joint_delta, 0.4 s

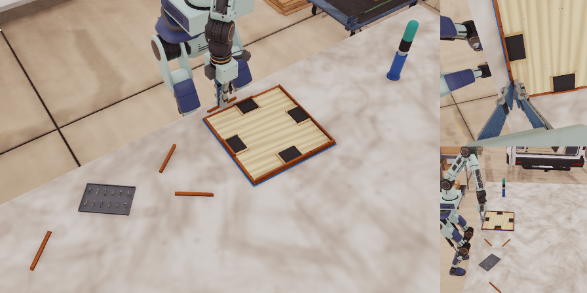R joints 4 32 -23 132 34 22 33, 348 -147 63, 0 1 -100, 100 2 0, 5. Torso joints 354. Base. Camera 1209 -714 1099, -53 34 -78, 56 83 -1

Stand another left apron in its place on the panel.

R535524520503533474493495
